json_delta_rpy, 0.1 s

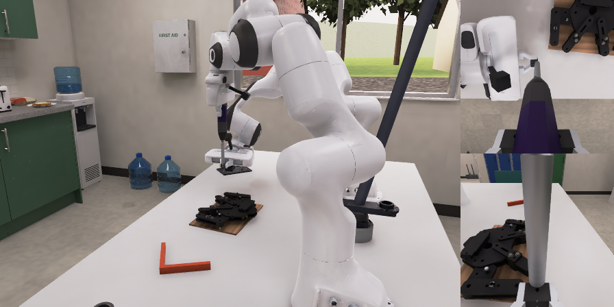R 505 -189 125, 0 99 -17, 100 0 0, 0. L 506 -177 337, 2 0 -100, 0 100 0, 34. Camera 17 1080 545, 33 -91 -26, -94 -34 -1

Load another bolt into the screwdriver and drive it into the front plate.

{"left": {"grip": 0.30}}
